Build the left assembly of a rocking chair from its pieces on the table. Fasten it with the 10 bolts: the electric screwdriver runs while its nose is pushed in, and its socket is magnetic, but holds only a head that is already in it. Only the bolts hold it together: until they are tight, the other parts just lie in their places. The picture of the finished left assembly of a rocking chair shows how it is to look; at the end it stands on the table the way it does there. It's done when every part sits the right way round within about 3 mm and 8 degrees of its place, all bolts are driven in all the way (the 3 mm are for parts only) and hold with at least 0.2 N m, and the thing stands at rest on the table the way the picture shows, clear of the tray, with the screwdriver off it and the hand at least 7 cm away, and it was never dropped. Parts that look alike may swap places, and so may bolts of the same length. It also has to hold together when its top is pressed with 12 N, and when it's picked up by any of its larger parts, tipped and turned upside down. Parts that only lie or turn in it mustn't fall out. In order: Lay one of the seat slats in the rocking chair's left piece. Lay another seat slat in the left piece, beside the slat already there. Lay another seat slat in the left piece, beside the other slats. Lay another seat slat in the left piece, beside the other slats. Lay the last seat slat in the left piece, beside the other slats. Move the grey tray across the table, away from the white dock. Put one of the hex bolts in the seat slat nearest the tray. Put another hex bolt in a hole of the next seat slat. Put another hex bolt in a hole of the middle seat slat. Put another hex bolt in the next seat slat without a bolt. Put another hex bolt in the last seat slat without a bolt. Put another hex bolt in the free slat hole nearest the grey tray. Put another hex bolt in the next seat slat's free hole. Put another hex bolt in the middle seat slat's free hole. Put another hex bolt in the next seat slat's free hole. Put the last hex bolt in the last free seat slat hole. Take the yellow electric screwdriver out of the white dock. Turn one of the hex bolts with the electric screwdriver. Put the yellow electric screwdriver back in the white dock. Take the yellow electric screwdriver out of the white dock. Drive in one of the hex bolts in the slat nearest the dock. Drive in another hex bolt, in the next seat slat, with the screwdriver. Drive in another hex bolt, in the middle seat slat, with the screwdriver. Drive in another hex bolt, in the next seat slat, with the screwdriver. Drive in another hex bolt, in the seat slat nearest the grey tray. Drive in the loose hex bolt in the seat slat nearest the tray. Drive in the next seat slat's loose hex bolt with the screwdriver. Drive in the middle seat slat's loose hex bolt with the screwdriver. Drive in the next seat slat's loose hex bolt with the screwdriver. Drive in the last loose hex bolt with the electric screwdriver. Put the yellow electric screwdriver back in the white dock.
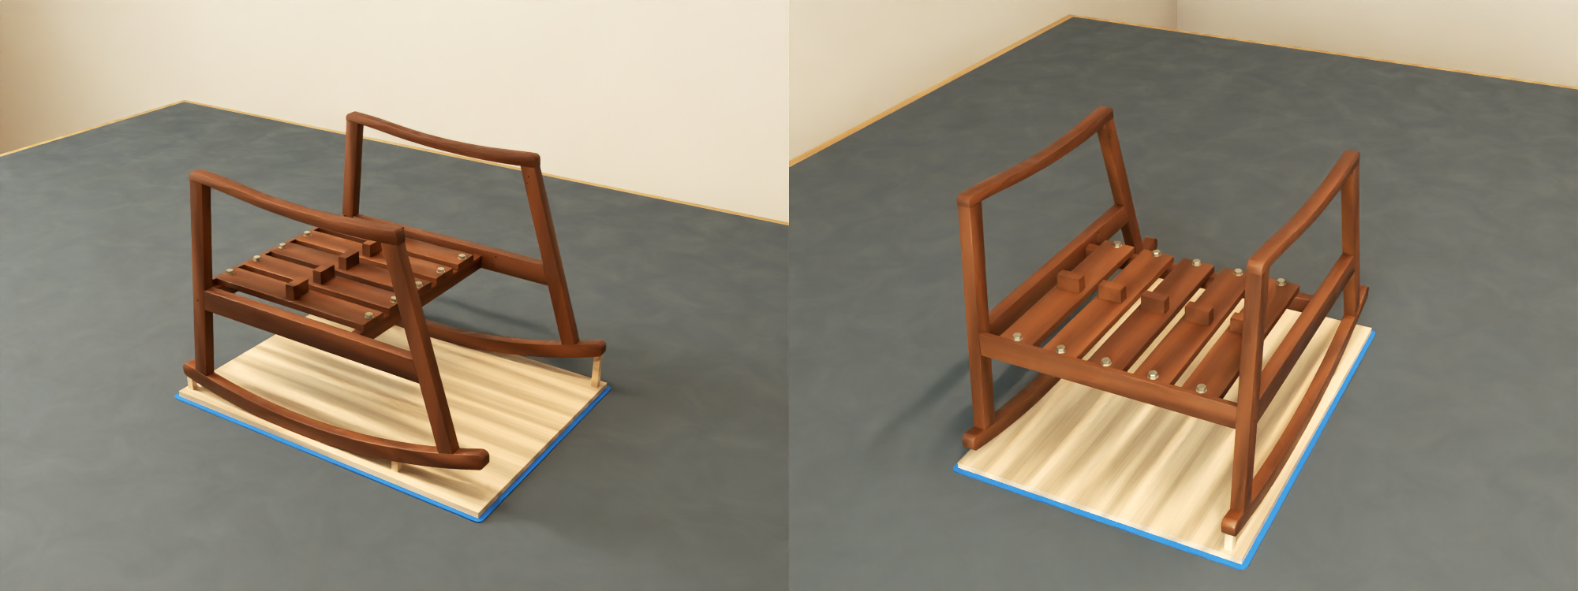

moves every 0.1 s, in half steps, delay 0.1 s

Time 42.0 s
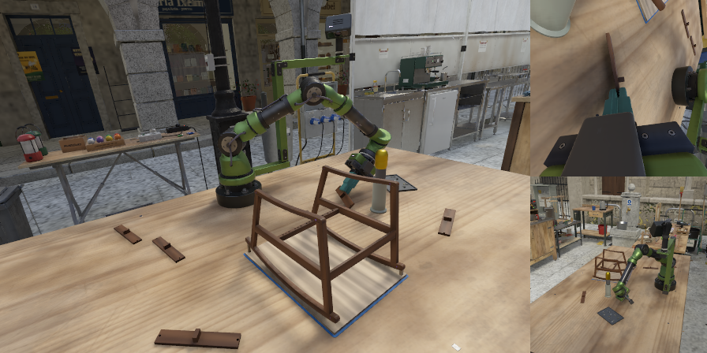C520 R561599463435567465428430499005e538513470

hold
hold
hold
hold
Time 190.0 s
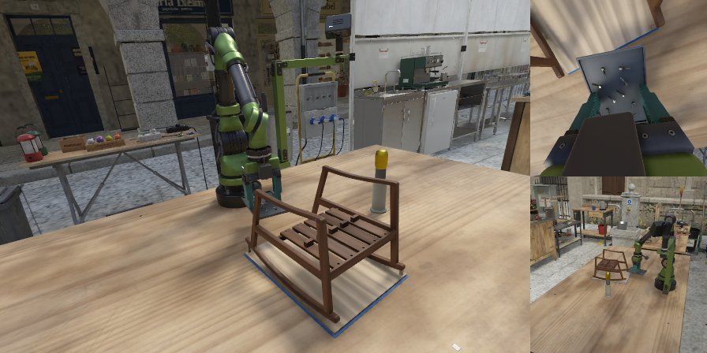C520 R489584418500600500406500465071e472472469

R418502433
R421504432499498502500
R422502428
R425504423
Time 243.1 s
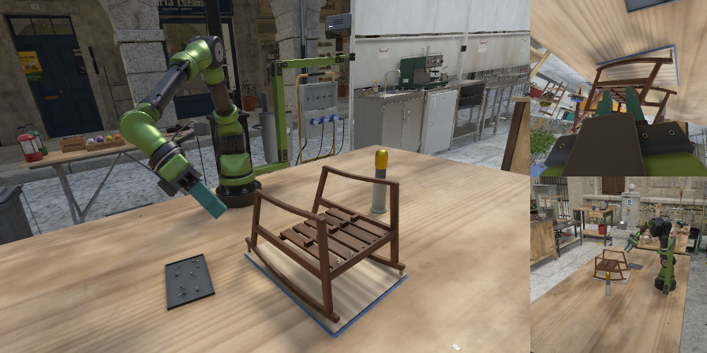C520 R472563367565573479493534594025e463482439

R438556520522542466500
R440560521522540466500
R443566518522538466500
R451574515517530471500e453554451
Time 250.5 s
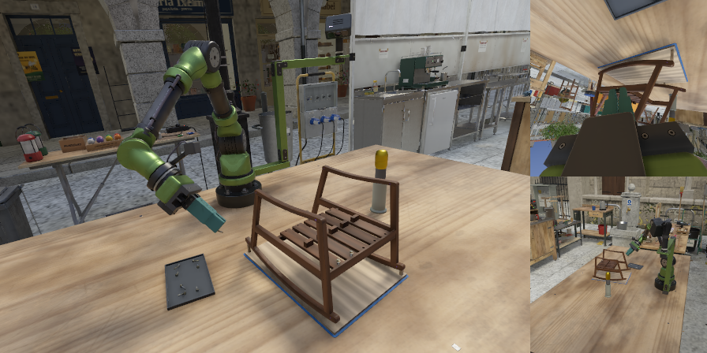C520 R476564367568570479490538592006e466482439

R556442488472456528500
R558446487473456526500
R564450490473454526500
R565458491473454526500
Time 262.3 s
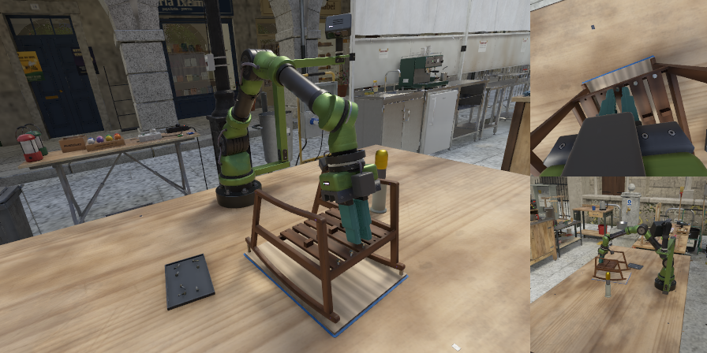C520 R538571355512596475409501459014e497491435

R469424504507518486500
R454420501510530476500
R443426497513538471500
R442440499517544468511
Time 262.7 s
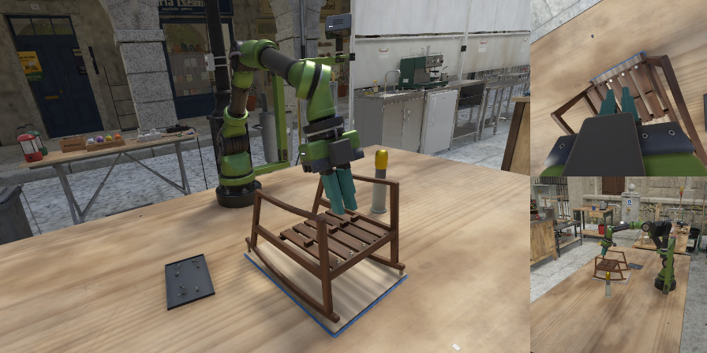C520 R529554355522595478404518478014e488485439

R440452503519548467500
R436458505520548465500
R432470505521548468500
R426484504523548469500
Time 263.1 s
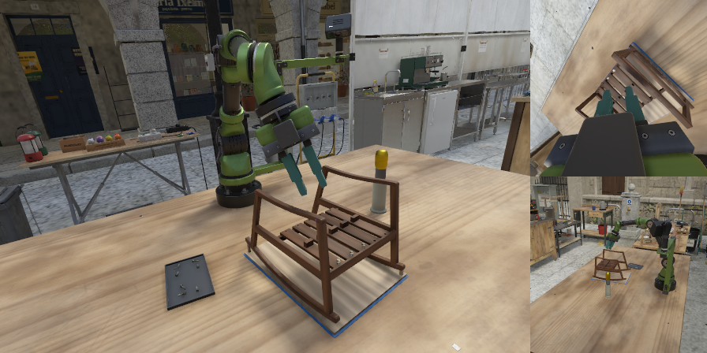C520 R515545356539590481411542517025e479481443

R424500503523548469500
R426512504522548471500
R427520507524548472500
R426526511524548472500
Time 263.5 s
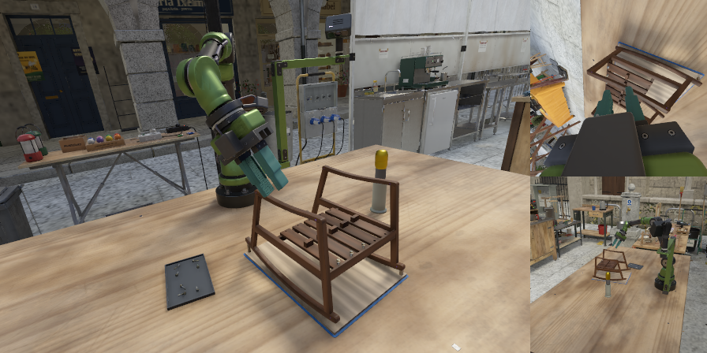C520 R498547357552583479435554555025e473479444

R428534512524548472500
R432540510524548472500
R432542510525548470500
R431542512525548470500
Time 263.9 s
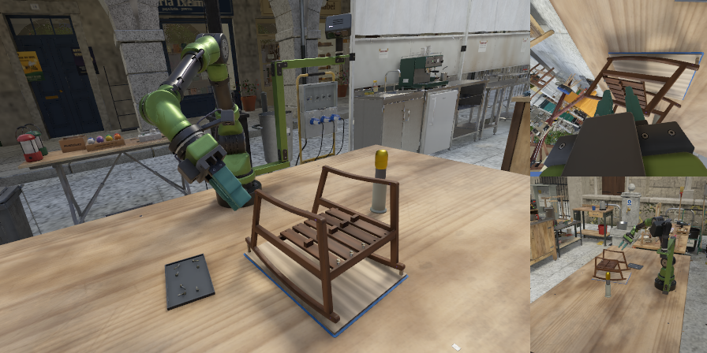C520 R483555360561575473473551581025e468480443

R431544512525546470500
R432546510525546470500
R431546507525546470500
R433548508524546467500
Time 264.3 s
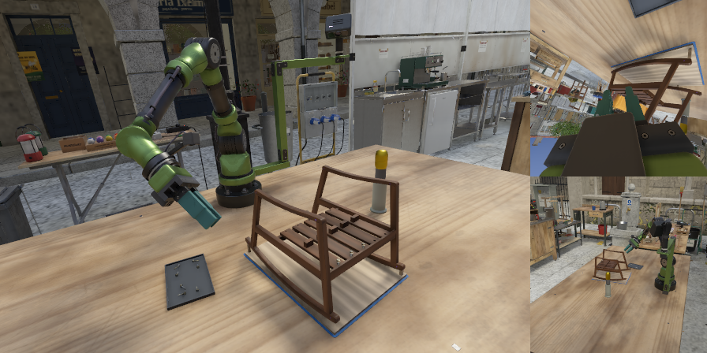C520 R468565362566566463515536592025e462483438

R433552508522546466500
R436556505523544465500
R442566504520540465500
R447578506517534471500
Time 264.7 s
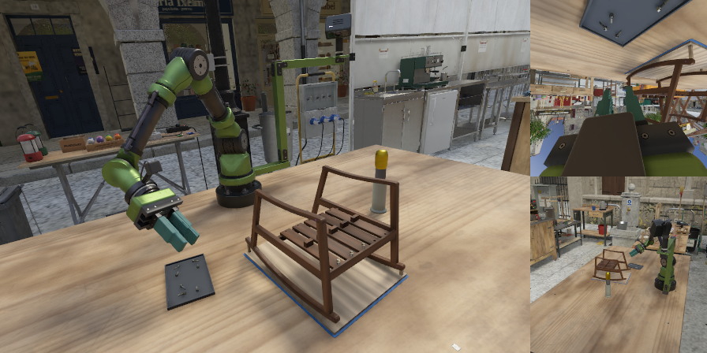C520 R454578363568555451551512585025e453490430

R459576506511524479500
R474562502506514488500
R488546501503508495500
R496532500501504498500
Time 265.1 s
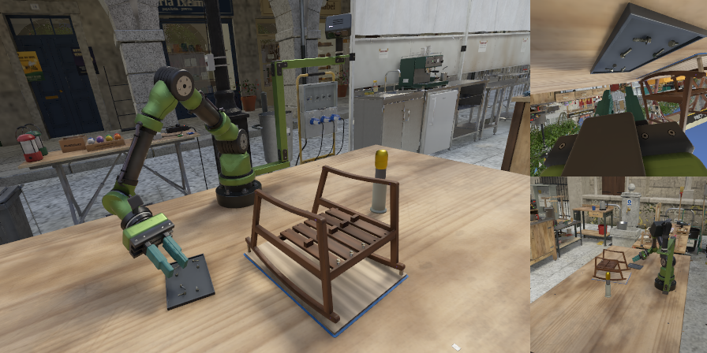C520 R448591364567550446562501578025e445500423

R498520499
R500514500
R500510500
R500510500
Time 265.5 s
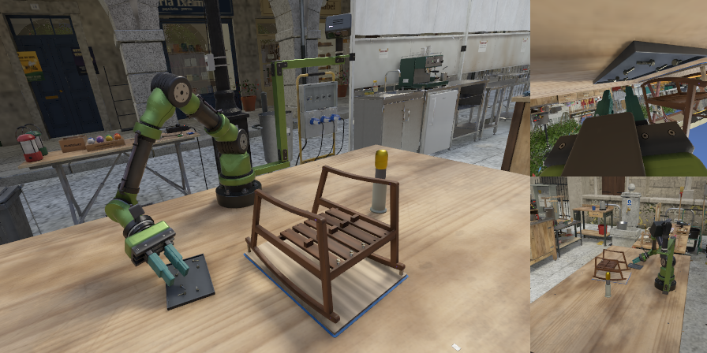C520 R448595364567550445563501578025e444502422

hold
hold
hold
hold
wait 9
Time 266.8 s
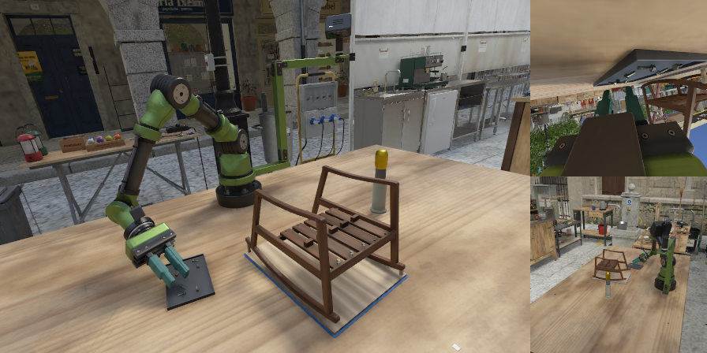C520 R448596364567550445563501578025e444502421

R502504501500500500489
R503508504500498500500
R503510504
R500510500
R500510500e505510491
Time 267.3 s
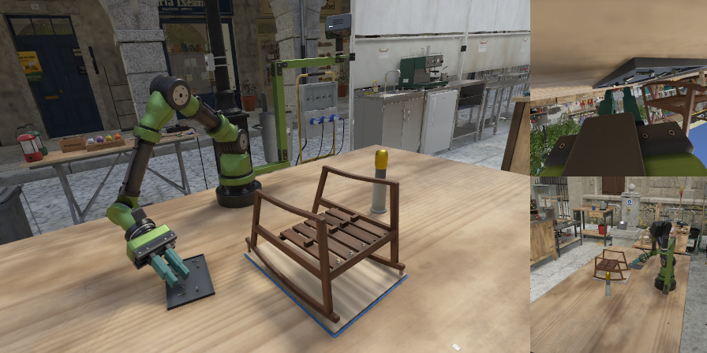C520 R448597365568550446562501578014e444504420

R500508500
R502508501
hold
R500504500
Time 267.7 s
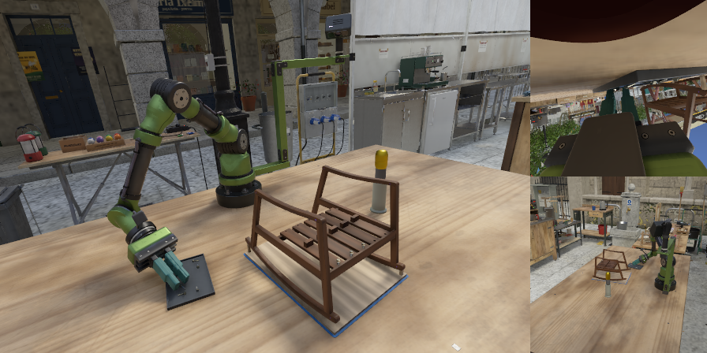C520 R448599365568550446562501578014e444505419

R500502500500500500486
hold
hold
hold
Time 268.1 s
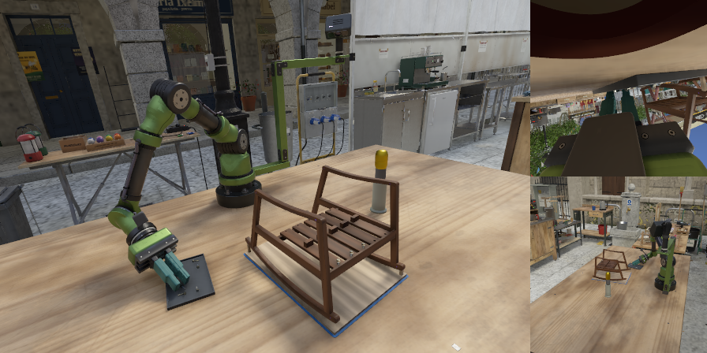C520 R448599365568550446562501578013e444505419

hold
hold
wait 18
R500498500
R500488500
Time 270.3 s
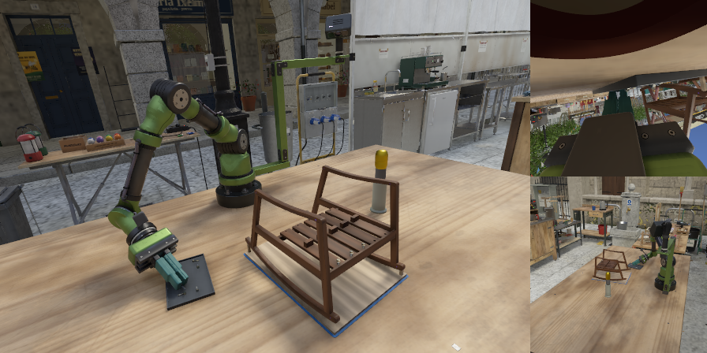C520 R448599365568550446562501578006e444505419

R505472498500498500500
R522452496497494505500
R540438492492486512500
R556428488484474519500
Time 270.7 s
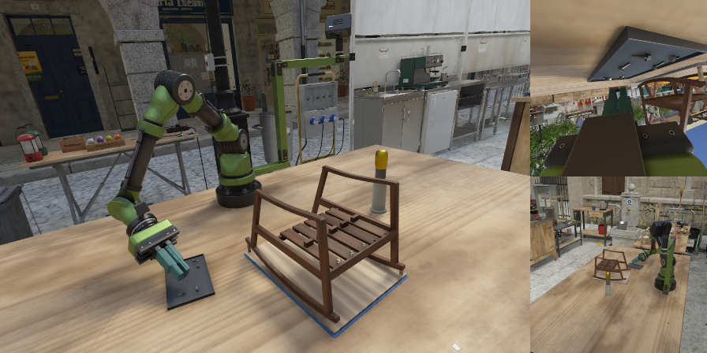C520 R453590364568552448558506581006e449498423

R562428489477462526500
R559434490474456529500
R553440489469454529500
R550444490469454529500
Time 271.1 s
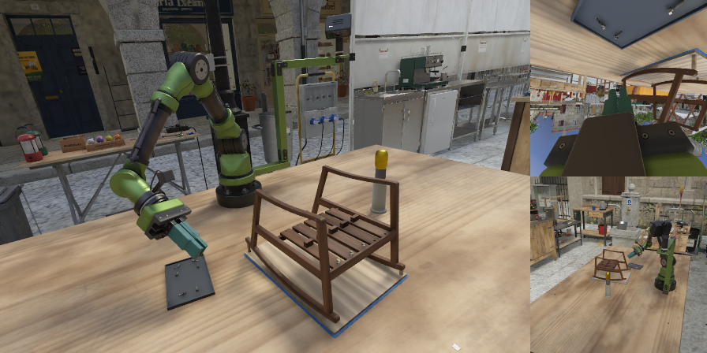C520 R465575362571557459527532591006e457489431

R550446490468454526500
R552448491468454526500
R553450494468454526500
R554448492467452525500
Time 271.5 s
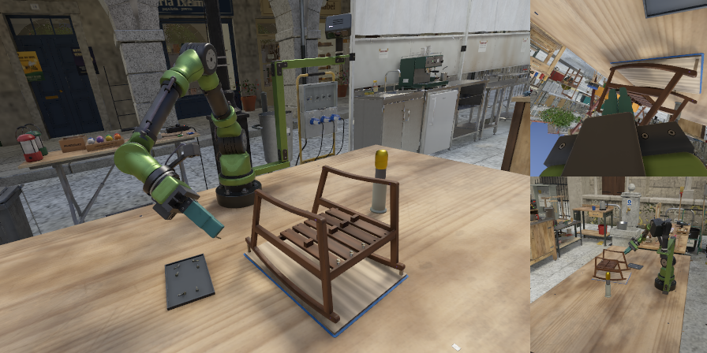C520 R477564360571564469487554583006e462484436

R550450490467452524500
R552454491467454524500
R556456493466454523500
R557458494467452524500
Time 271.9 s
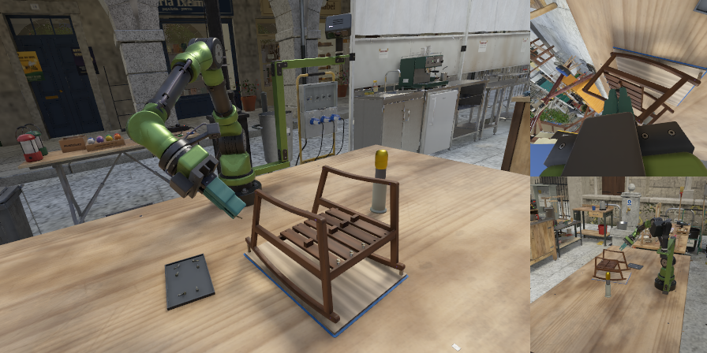C520 R488553358568570478450566555006e466482440

R559462495468452522500
R561470496468452522500
R562478498468452522500
R564486499470452523500
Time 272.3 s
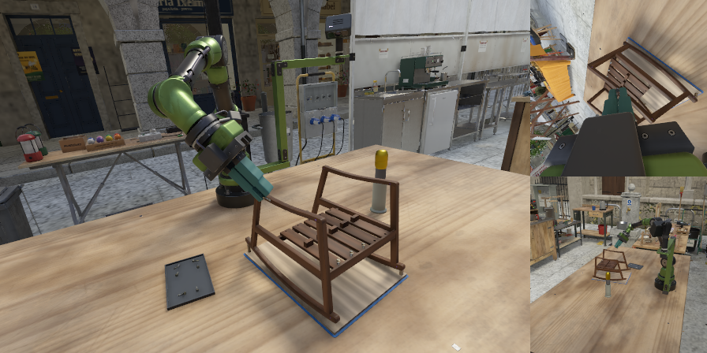C520 R501547357562577484425564516006e470481441

R565494500470452523500
R564502502470450523500
R564508502472450524500
R563512504472450524500
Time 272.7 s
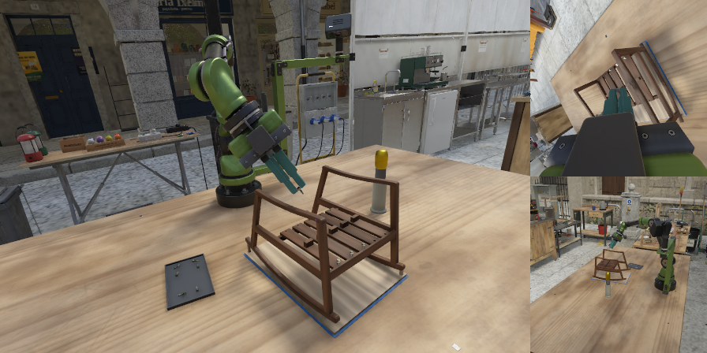C520 R516546357553584488417548473006e475482439

R562516503474450525500
R559524504475450526500
R558530505475450526500
R558534505477448526500
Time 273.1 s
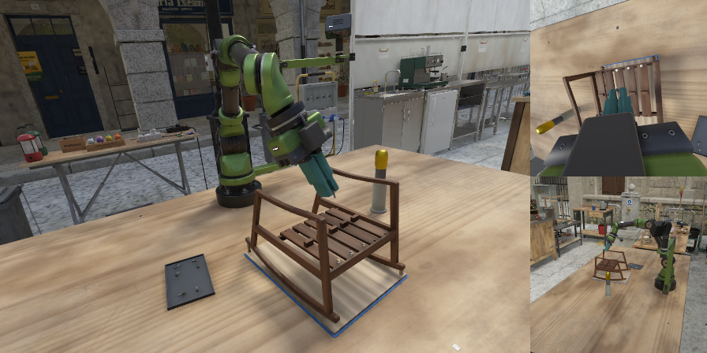C520 R529551358540591489428524435006e482484437

R558542505480450526500
R558556505484454523500
R553564503487462520500
R538560501491476513500
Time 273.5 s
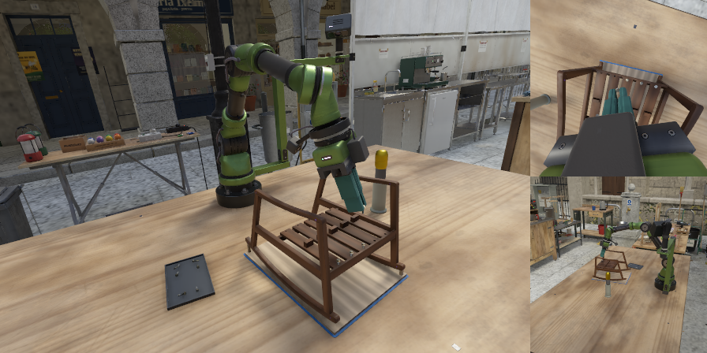C520 R541563359527596489452503412006e491490432

R522548500495488506500
R509532500
R503520499
R501514498
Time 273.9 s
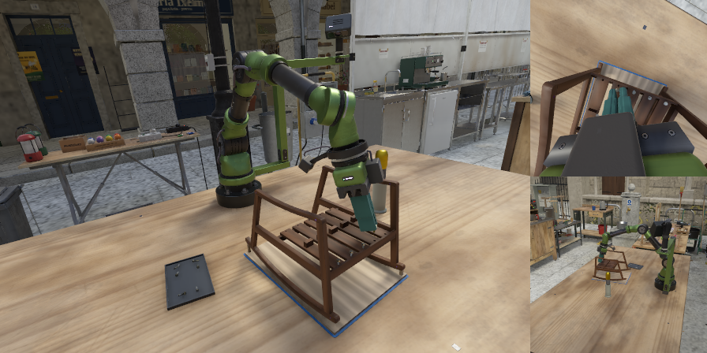C520 R544571359525596488457500410006e493493430

R501512498
R502508501
R500506500
hold
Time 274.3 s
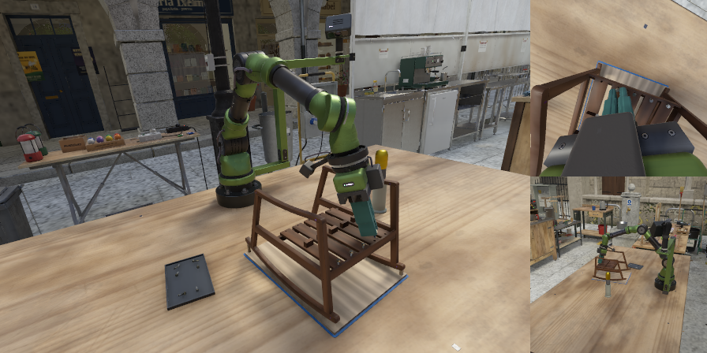C520 R544573359525596488457500410006e493493429

hold
R500500500
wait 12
R500502500
R500506500
R500506500
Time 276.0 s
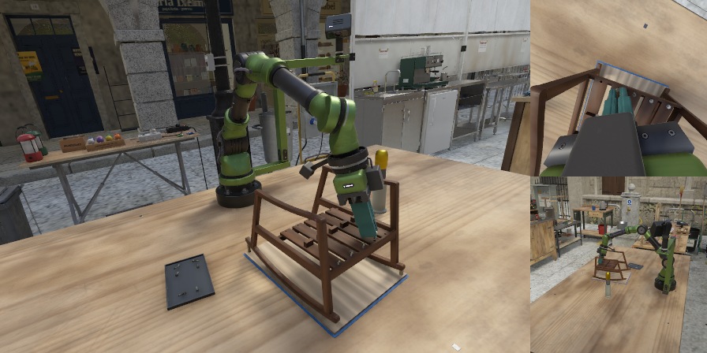C520 R544573358525596488457500410006e493494429

R500504500
R500504500
R500504500
R500504500
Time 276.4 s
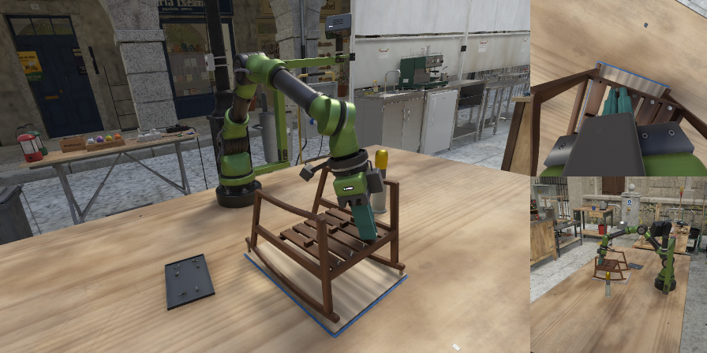C520 R544574358525596488457500410006e494494429

R500504500
hold
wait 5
R500502500
R500504500500500500515
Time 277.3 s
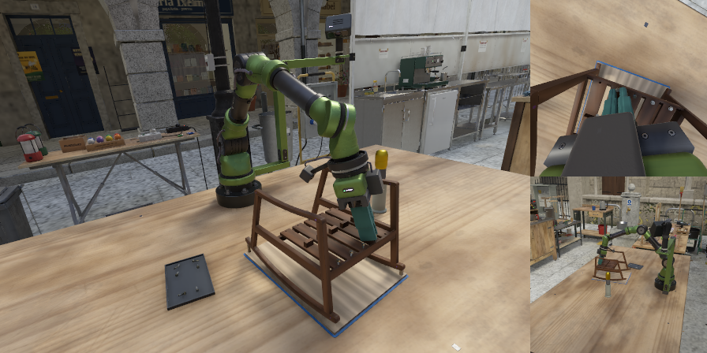C520 R544575358525596488457500410006e494494429

R500504500502500501508
hold
hold
hold
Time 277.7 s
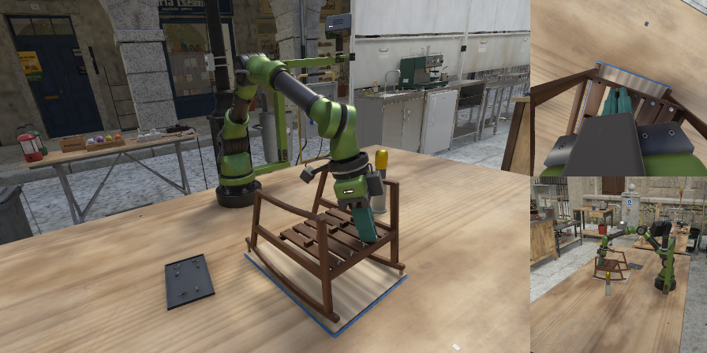C520 R544575358524596489457500410014e494494428

hold
hold
hold
hold
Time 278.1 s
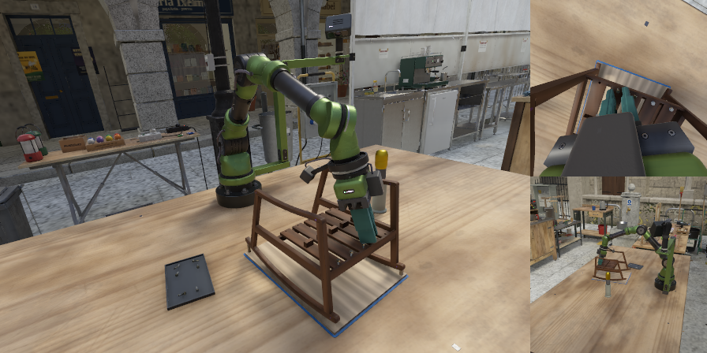C520 R544575358524596489457500410014e494494428

hold
hold
hold
hold
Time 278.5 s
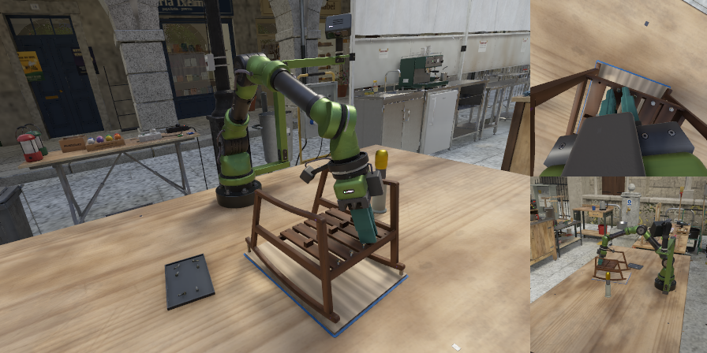C520 R544575358524596489457500410014e494494428

hold
hold
hold
hold
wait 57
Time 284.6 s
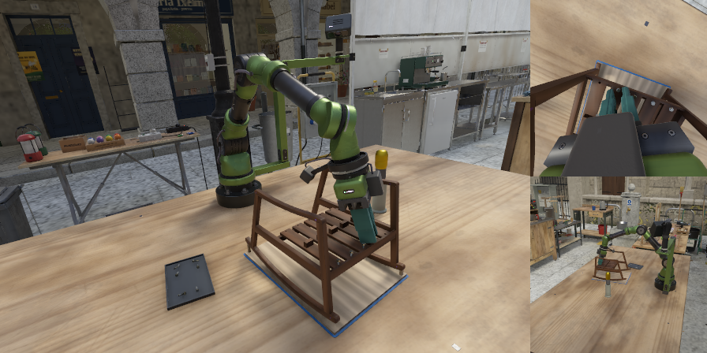C520 R544575358524596489457500410014e494494428

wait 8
R499494502
R499482502
R489468503
R474454507501504498500
R457444514509514496500
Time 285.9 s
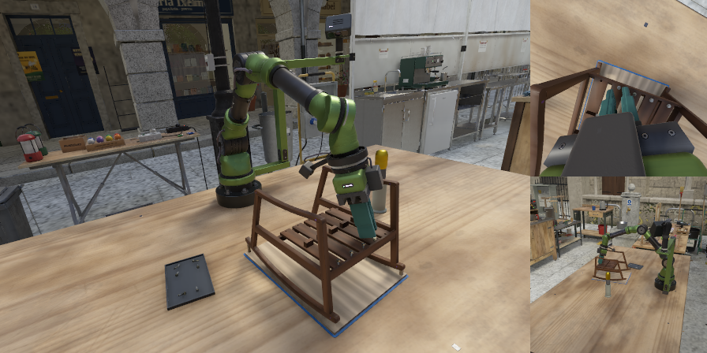C520 R543570359524596489457500410014e492491431

R444436521518526491500
R437434521523536490500
R434440520529544488500
R433446517532548487511
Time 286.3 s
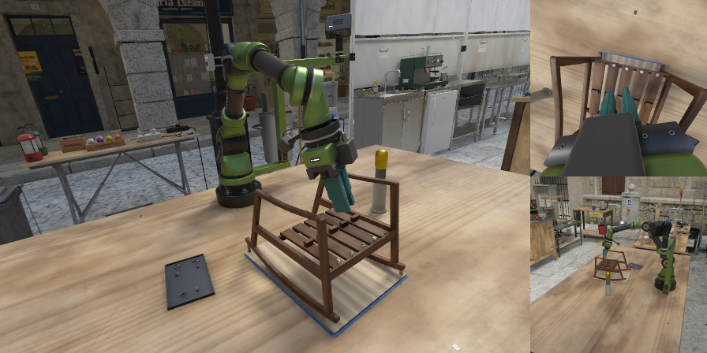C520 R530557363529596496439515422014e484485436

R433452517533548488500
R430460513535548489500
R427470510535548489500
R424478508535546489500
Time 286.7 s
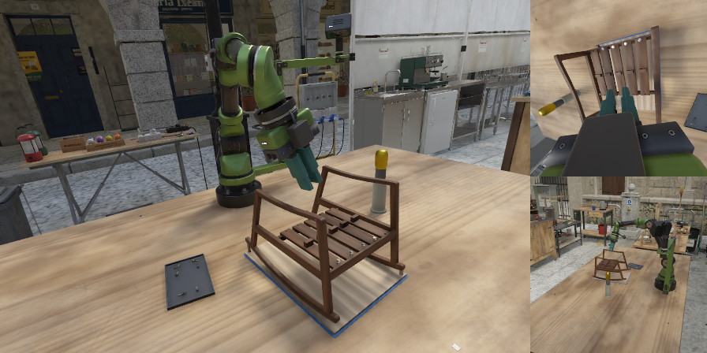C520 R515547367539592507419538456025e477483438

R421488509536546492500
R420502506538546493500
R420516506538546493500
R422528507538546493500
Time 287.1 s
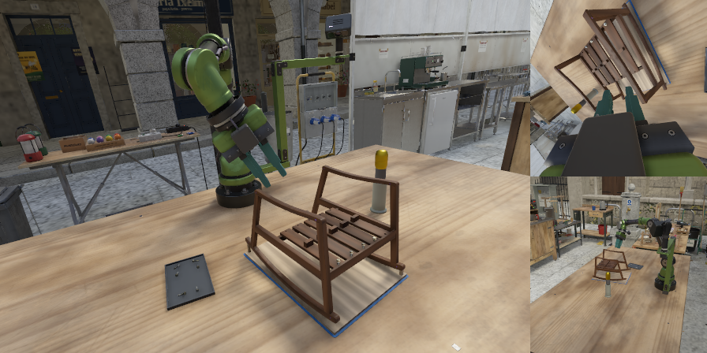C520 R498546368549585516414550498025e471484435

R425538511538544493500
R427544514539544493500
R431548516539542493500
R433552517541542494500
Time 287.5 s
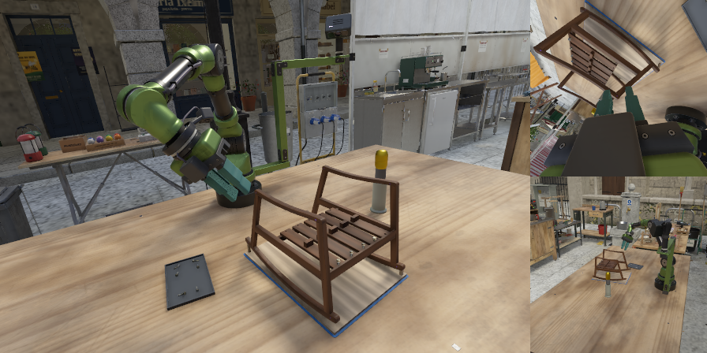C520 R482554371560577521423549542025e464488430

R435556521542542493500
R437558526542540493500
R439560527542538493500
R441562528544538493500
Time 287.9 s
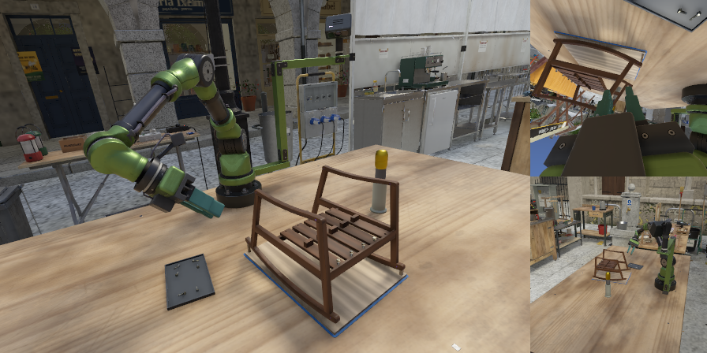C520 R468566376572566523444534576025e456495424

R441566530545538492500
R446568531540532492500
R450572531533524492500
R459568526522516496500e471552474
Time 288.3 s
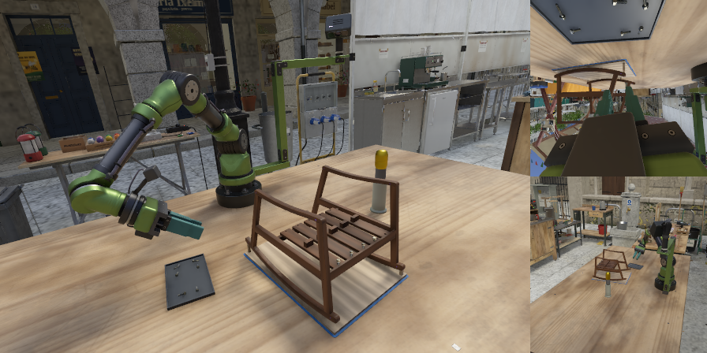C520 R455581382581554522468509594025e447506418

R473558517514510498500
R486544509507506499500
R495532506
R498522504
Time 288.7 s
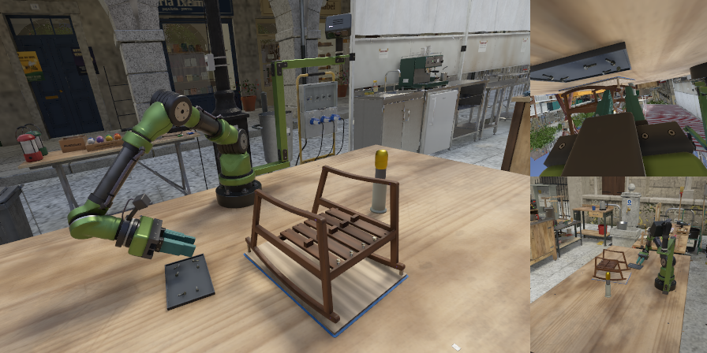C520 R450592386584550521475500597025e444513414

R496514503
R497510501
R500510500
hold
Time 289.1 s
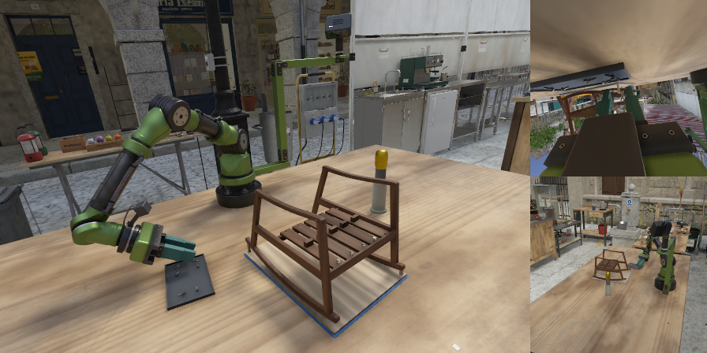C520 R450595386584550521475501597025e443515413

R500502500
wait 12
R499502502500500500486
R500504504
R500506504502502501500
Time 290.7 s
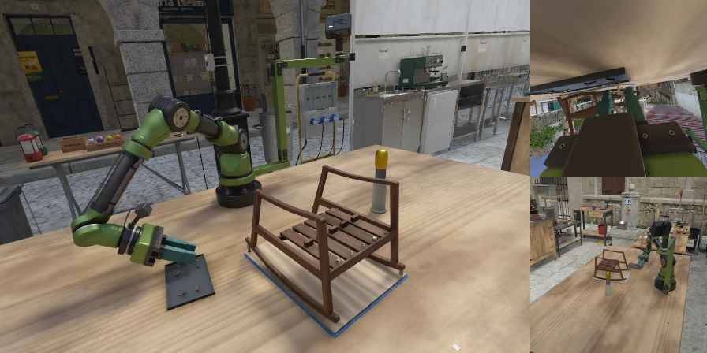C520 R450596386584550521475501597025e443515413

R499506502
R500506500500500500500
R500506500
R500508500
